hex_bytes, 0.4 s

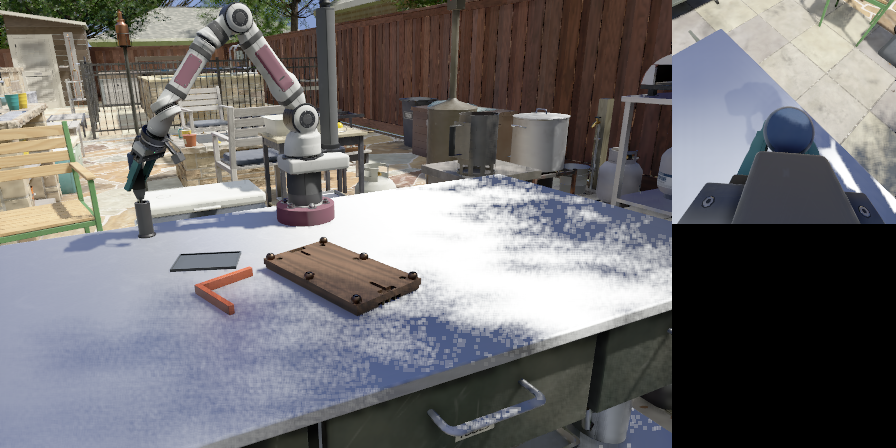R -543 301 1305, -53 82 24, 41 0 91, 34. Camera 444, -1 31 95, 100 3 0

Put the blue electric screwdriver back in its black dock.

7808018AD800800800FFF
